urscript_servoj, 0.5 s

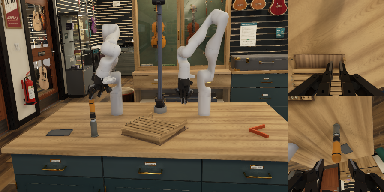R joints 14 37 2 70 20 94 45, 519 -335 264, -25 -43 -87, 87 -50 0, 61. L joints -26 21 -72 126 26 50 149, 296 183 174, 0 -1 -100, 50 87 -1, 14. Camera 2002 176 633, -96 -14 -24, -14 99 -4
servoj([0.2482, 0.6380, 0.0337, 1.2296, 0.3546, 1.6389, 0.7901]) # right
rq_move(74) # right
servoj([-0.4605, 0.3659, -1.2512, 2.1974, 0.4496, 0.8705, 2.5962]) # left
rq_move(213) # left

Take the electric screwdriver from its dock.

servoj([0.2478, 0.6369, 0.0335, 1.2304, 0.3542, 1.6378, 0.7900]) # right
servoj([-1.0237, 0.3610, -1.5410, 2.2437, 0.4419, 0.9401, 2.8750]) # left
